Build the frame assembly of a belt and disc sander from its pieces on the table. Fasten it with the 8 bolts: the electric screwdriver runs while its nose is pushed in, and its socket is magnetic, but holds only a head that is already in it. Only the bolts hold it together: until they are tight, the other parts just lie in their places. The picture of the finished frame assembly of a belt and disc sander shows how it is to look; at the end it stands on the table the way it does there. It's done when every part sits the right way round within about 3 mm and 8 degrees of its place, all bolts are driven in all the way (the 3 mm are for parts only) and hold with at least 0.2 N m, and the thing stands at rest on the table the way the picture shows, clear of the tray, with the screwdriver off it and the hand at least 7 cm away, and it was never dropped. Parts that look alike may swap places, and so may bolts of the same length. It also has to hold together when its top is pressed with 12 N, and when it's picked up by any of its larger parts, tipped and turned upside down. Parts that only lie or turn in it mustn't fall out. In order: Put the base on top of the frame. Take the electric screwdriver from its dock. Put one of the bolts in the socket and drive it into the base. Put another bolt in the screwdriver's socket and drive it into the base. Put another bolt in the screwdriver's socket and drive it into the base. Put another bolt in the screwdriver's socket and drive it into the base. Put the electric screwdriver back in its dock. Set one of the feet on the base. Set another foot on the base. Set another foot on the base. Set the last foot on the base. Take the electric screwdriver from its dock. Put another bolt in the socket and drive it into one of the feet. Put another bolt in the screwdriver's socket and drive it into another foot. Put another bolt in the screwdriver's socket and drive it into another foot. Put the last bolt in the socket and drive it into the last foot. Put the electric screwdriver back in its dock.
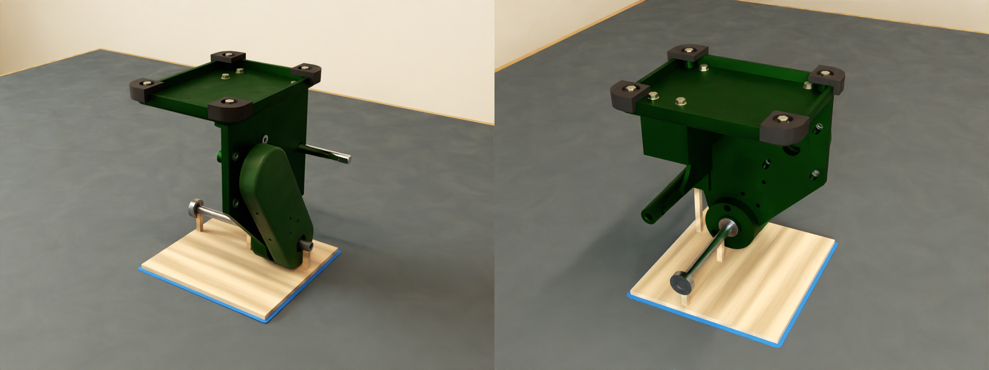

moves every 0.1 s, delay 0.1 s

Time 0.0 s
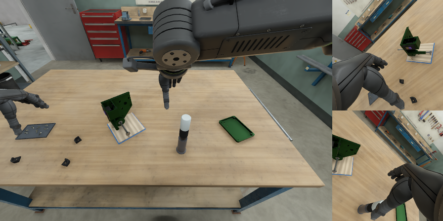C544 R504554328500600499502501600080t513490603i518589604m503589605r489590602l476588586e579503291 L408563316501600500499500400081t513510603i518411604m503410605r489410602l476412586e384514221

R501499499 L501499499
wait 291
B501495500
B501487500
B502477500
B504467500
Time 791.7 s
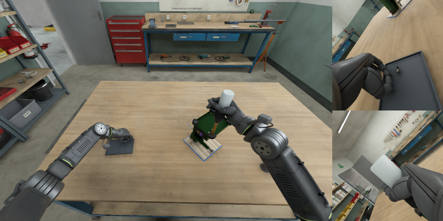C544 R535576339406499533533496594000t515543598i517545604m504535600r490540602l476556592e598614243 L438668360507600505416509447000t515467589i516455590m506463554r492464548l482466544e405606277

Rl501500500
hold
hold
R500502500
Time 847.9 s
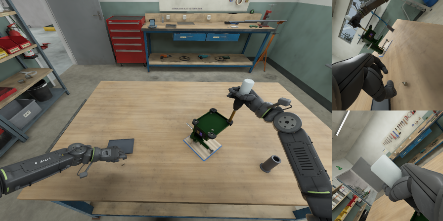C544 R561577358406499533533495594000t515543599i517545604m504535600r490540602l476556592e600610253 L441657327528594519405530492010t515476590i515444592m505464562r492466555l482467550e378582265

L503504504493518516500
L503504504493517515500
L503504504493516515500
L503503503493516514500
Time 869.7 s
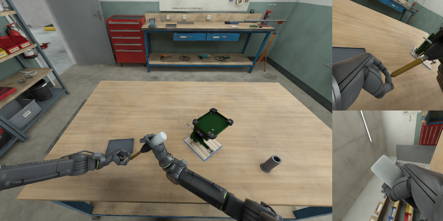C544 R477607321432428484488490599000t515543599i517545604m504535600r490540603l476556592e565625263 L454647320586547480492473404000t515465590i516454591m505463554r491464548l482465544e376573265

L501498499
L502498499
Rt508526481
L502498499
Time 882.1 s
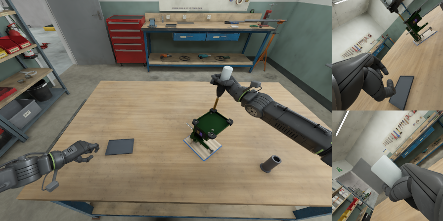C544 R547573376406497534534494594000t515543599i518545605m504534600r490539602l476556592e612577273 L421627318528590532442543431006t515474591i515448591m506464562r491467555l482467550e367557234

R498499493503500499500
R498500490504499499500
R498500488505500499500
R499500489505500499500
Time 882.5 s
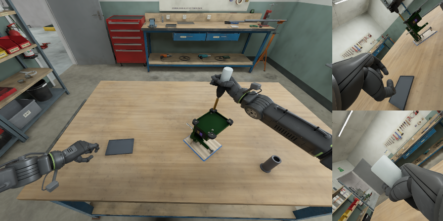C544 R546573374406497533534490594000t515543599i518545605m504534600r490539602l476556592e612579271 L421627318528590532442543431006t515474591i515448591m506464562r491467555l482467550e367557234

R499501490504500499500
R499501493503500499500
R499502495
R499502497
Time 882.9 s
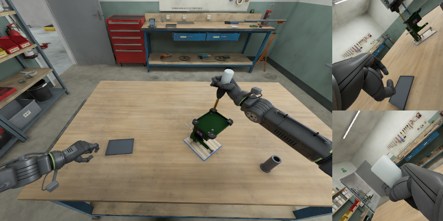C544 R546574372406496533534486593000t515543599i518545605m504534600r489539602l476556592e612583269 L421627318528590532442543431006t515474591i515448591m506464562r491467555l482467550e367557234

hold
R500500500499500500500
R500500501498500500500
R500500504496500500500
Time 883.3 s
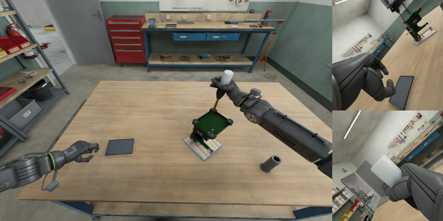C544 R546574372406496533533486593000t515543599i518545605m504534600r489539602l476556592e612582270 L421627318528590532442543431006t515474591i515448591m506464562r491467555l482467550e367557234

R501500505495500500500
R501500507495500501500
R501500508494500501500
R501500506
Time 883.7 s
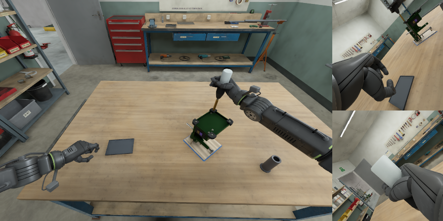C544 R546574375406497533533490594000t515543599i518545605m504534600r489539602l476556592e612580272 L421627318528590532442543431006t515474591i515448591m506464562r491467555l482467550e367557234

hold
hold
hold
hold
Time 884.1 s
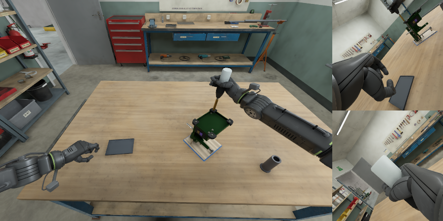C544 R546575376406498533533493594000t515543599i518545605m504534600r489539602l476556592e612577273 L421627318528590532442543431006t515474591i515448591m506464562r491467555l482467550e367557234

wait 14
R500500499
R500501500
R500502500
R500502501
hold
R500501500
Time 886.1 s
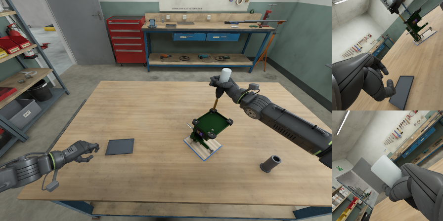C544 R546575376406498533533493594000t515543599i518545605m504534600r489539602l476556592e612577274 L421627318528590532442543431006t515474591i515448591m506464562r491467555l482467550e367557234

hold
R501502499
hold
hold
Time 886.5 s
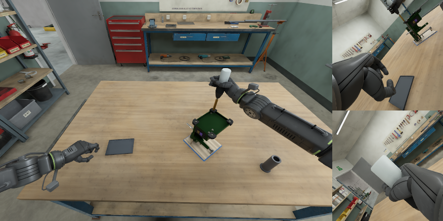C544 R546575377406498533533493594000t515543599i518545605m504534600r489539602l476556592e612577274 L421627318528590532442543431006t515474591i515448591m506464562r491467555l482467550e367557234

hold
hold
R500502500
hold
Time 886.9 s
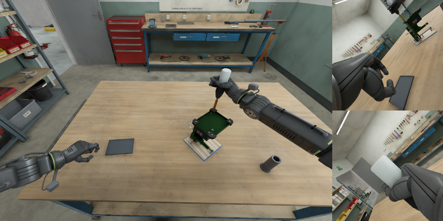C544 R546575377406498533533493594000t515543599i518545605m504534600r489539602l476556592e612578274 L421627318528590532442543431006t515474591i515448591m506464562r491467555l482467550e367557235

hold
hold
R501502499
hold
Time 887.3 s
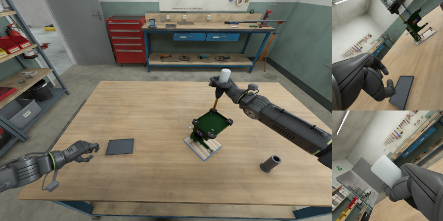C544 R546576377406498533533493594000t515543599i518545605m504534600r489539602l476556592e612578274 L421627318528590532442543431006t515474591i515448591m506464562r491467555l482467550e367557235

hold
hold
hold
R501502499
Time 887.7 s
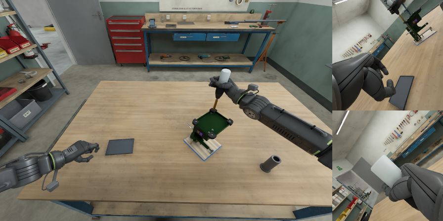C544 R546576377406498533533493594000t515543599i518545605m504534600r489539602l476556592e612578274 L421627318528590532442543431006t515474591i515448591m506464562r491467555l482467550e367557235

hold
hold
hold
R501502500
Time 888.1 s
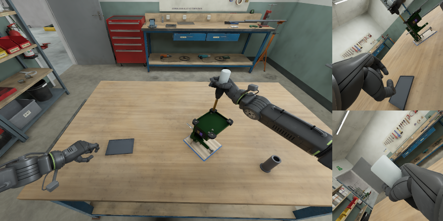C544 R546576376406498533533493594000t515543599i518545605m504534600r489539602l476556592e612578274 L421627318528590532442543431006t515474591i515448591m506464562r491467555l482467550e367557235

hold
hold
hold
hold
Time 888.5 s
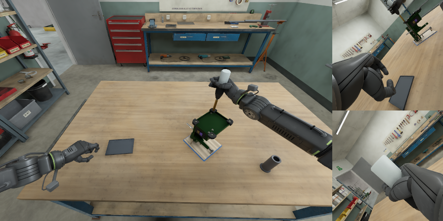C544 R546576377406498533533493594000t515543599i518545605m504534600r489539602l476556592e612578274 L421627318528590532442543431006t515474591i515448591m506464562r491467555l482467550e367557235

hold
R501502499
hold
hold
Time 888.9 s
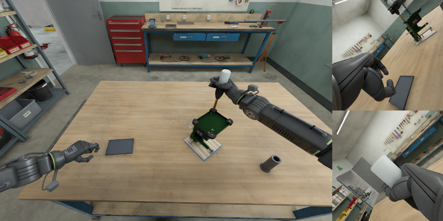C544 R546576377406498533533493594000t515543599i518545605m504534600r489539602l476556592e612578274 L421627318528590532442543431006t515474591i515448591m506464562r491467555l482467550e367557235

hold
hold
hold
hold
hold
hold
hold
hold
hold
hold
hold
Rt507527480
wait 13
Rl499500500
hold
hold
Rl500499500
Rl501499500
hold
hold
hold
hold
hold
hold
hold
hold
hold
hold
hold
hold
Rl499500500
hold
hold
Rl501499500
hold
hold
hold
Rl499500500
hold
hold
hold
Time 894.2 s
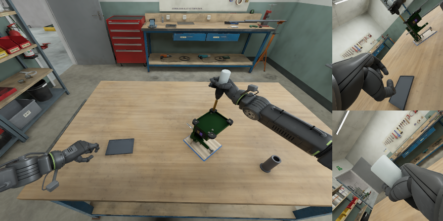C544 R546577377406498533533493594000t515543599i518545605m504534600r489539602l476556592e612578274 L421627318528590532442543431006t515474591i515448591m506464562r491467555l482467550e367557235

Rl501499500
hold
hold
hold
hold
Rl499500500
hold
hold
Rl500499500
Rl501499500
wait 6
Rl499500500
hold
hold
Rl501499500
hold
hold
hold
Rl499500500
hold
hold
hold
Rl501499500
hold
hold
hold
hold
Rl499500500
hold
hold
R500498500l500499500
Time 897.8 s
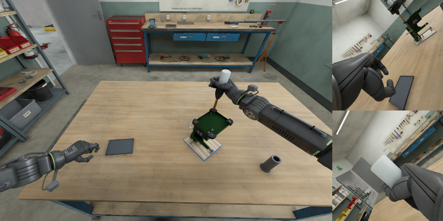C544 R546577377406498533533493594000t515543599i518545605m504534600r489539602l475556592e612578274 L421627318528590532442543431006t515474591i515448591m506464562r491467555l482467550e367557235

R501495500l501499500
R504489497500501501500
R509485494500503501500
R516481487500506501500
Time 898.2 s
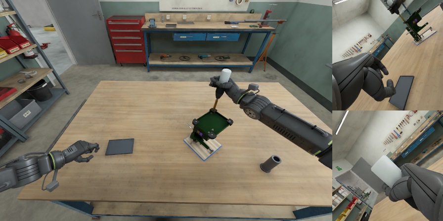C544 R547574376406498534535494594000t515543599i518545605m504534600r489539602l476556592e612578272 L421627319528590532442543431006t515474591i515448591m506464562r491467555l482467550e367557234

R524482480500509500500
R535486472500513500500e501537462
R545491467501516500500
R552497464501518500500
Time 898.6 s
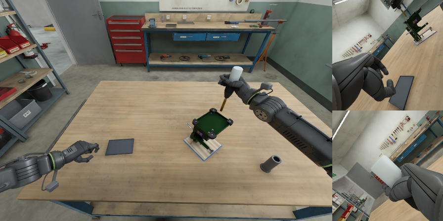C544 R557570369411497546546495588000t515543599i518545605m504534600r489539602l476556592e613588261 L421627318528590532442543431006t515474591i515448591m506464562r491467555l482467550e367557234

R555500462501520500500
R556503461500520500500
R556505460500521500500
R555509461501520500500l499500500
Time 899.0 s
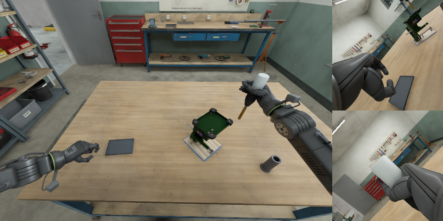C544 R576571357424497565565495576000t514543599i518545605m504534600r489539602l476556592e611599243 L421627318528590532442543431006t515474591i515448591m506464562r491467555l482467550e367557234

R554513463501520500500
R552519465501519500500
R551524466500518500500r500499500l501499500
R549528467500517500500
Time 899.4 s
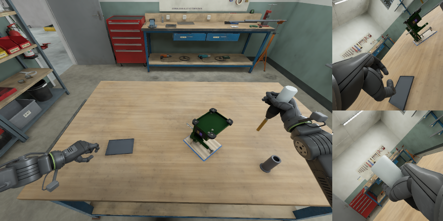C544 R595577346440497580580494559000t514543599i518545605m504534600r489539602l475556592e605607228 L421627319528590532442543431006t515474591i515448591m506464562r491467555l482467550e367557235

R548531469500517500500
R544533471500516500500t508527480r501500500
R539534472500515500500
R533531475500513500500
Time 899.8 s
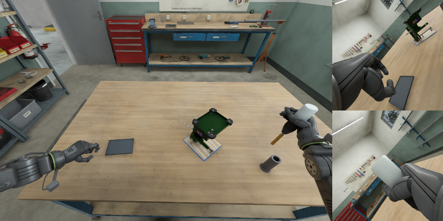C544 R611588337456497590590494544000t515543599i518545605m504534600r490540603l476556592e596613217 L421627319528590532442543431006t515474591i515448591m506464562r491467555l482467550e367557235

R527526479500511500500r500499500
R518517486
R509509493500504500500
Rr500498499
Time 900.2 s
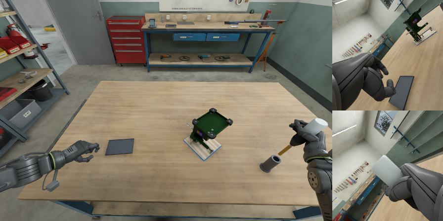C544 R618594332465496593593494535000t515543599i518545605m504534600r490540603l476556592e591615214 L421627319528590532442543431006t515474591i515448591m506464562r491467555l482467550e367557235

Rr500499499
hold
Rr500499500
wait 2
Rr500499500
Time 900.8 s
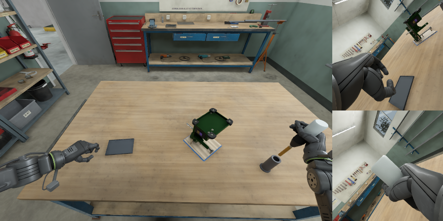C544 R618595332466496594594494534000t515543599i518545605m504534600r489540603l476556592e590616214 L421627319528590532442543431006t515474591i515448591m506464562r491467555l482467550e367557235

hold
R500498499499500500500r501500500
Rl499500500
hold
Rr500498499
Ri498472482r500497499l501499500
hold
Rr500499499
Ri498471482r500501500
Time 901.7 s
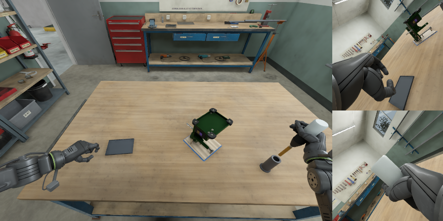C544 R619595332466496594594495534000t515543599i518545605m504534600r490539602l476555592e590616214 L421627319528590532442543431006t515474591i515448591m506464562r491467555l482467550e367557235

R499500499
R499504498r500498499
R498510497
R498518496499500499500
R497525495
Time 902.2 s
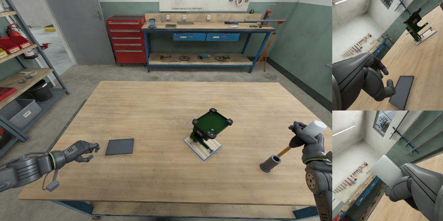C544 R618598331466497594594495534000t515543599i518545605m504534600r489539602l476555592e589617213 L421627319528590532442543431006t515474591i515448591m506464562r491467555l482467550e367557235

R498530496499499499500r500499500
R499534498
R500535499
R500536499499500500500r501500500
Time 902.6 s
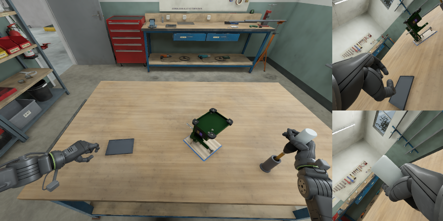C544 R618609331465497594594494535000t515543599i518545605m504534600r489539602l476555592e587618212 L421627319528590532442543431006t515474591i515448591m506464562r491467555l482467550e367557235

R500533499
R500530499
R499523499t509527480r500498499
R500517498r500499500
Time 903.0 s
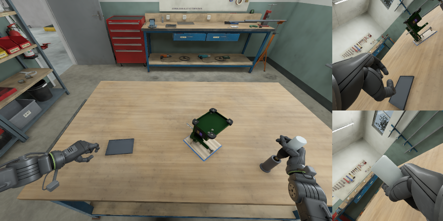C544 R618619331465497594594494535000t515543599i518545605m504534600r490540603l476555592e585619213 L421627319528590532442543431006t515474591i515448591m506464562r491467555l482467550e367557235

R499511498
R499507499t508527480r500499500
hold
R500501499r500499500
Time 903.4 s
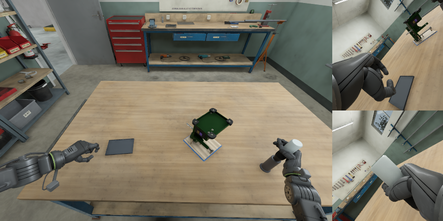C544 R617623331465497594594494535000t515543599i518545605m504534600r489540603l476555592e584619214 L421627319528590532442543431006t515474591i515448591m506464562r491467555l482467550e367557235

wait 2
Rr500500499
hold
Rr500499499
R500500499r501497499
R500501499
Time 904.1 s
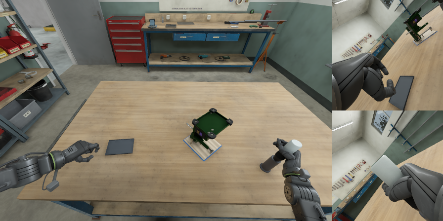C544 R618624331465497594594494535000t515543599i518545605m504534600r489540602l476555592e585619214 L421627319528590532442543431006t515474591i515448591m506464562r491467555l482467550e367557235

R500502499
R500502499t507522486i498476487r500499500
R500502499t503509495i499490496r499500500
R500501499500500500500t500499500i500501500r500501500l500501500
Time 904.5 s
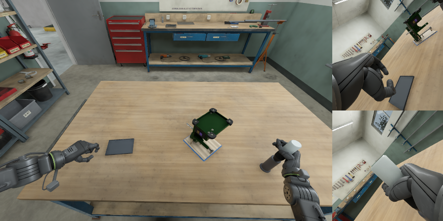C544 R618625331465497594594494535000t515542599i518546605m504534600r490539602l476555592e585619214 L421627319528590532442543431006t515474591i515448591m506464562r491467555l482467550e367557235

Rt500499500i500501500m500502500r500502500l500502500
Rt500499500i500501499m500503500r500502500l500503500
Rt500498500i500501499m500504500r500502500l500503500
Rt500496501m500505501r500504500
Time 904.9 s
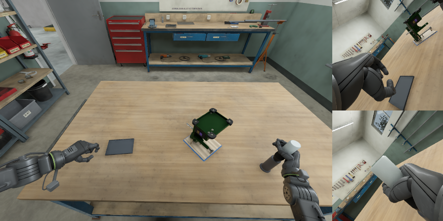C544 R618625331465497594594494535000t515541599i518549605m504536599r489542602l476558592e585619214 L421627319528590532442543431006t515474591i515448591m506464562r491467555l482467550e367557235

Rt499486504i500508500m499515504r499514500l500506500
Rt498480505i500509500r500516499l500507500
Rt497480505i500509500m499515504r500510500l501507499
Rt499491503i500503501r501505500l501502499
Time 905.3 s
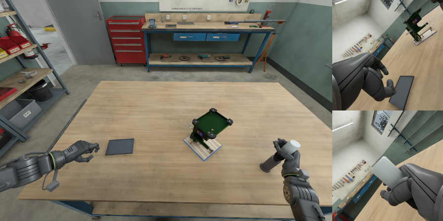C544 R618625331465497594594494535018t513523603i518557605m503551603r489556602l476565592e585619214 L421627319528590532442543431006t515474591i515448591m506464562r491467555l482467550e367557235

Rt500499501i500499501m500505502l501499500
Rt500501500i500501500m500505501r500503500l501499500
Rt500495500i500505500m500508501r500507500l500504500
Rl500503500
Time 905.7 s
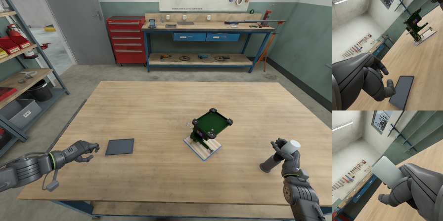C544 R618625331465497594594494535026t513520604i518559605m503559605r490559602l477566592e585619214 L421627319528590532442543431006t515474591i515448591m506464562r491467555l482467550e367557235

Rl500501500
Rl500498500
hold
Rt500499500i500501500m500501500r500501500
Rt500493500i500507500m500507500r500506500l501504500
Rr500506500l501504500
